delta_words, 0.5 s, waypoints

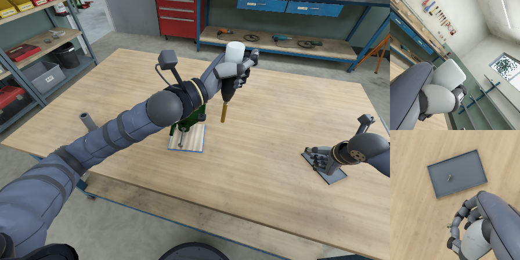R 408 541 337, -46 67 58, 71 67 -20, 0, tips 17 38 106, 19 51 108, 7 45 63, -10 43 56, -22 42 51. L 141 193 336, 99 -9 -12, -11 15 -98, 0, tips 37 -64 103, 19 -34 73, 5 -33 73, -9 -28 69, -21 -28 68. Base. Head 7 50. Camera 637, 0 77 64, 100 0 0

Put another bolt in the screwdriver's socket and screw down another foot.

R left 50 up 16 away 1 tipaway 13 ccw 16 tipleft 8 open 1t501515491i503487490m500500500r500500500l500500500 L right 20 down 1 near 15 cw 4t498491494i502490480m500489481r499486481l498487479 B500500500
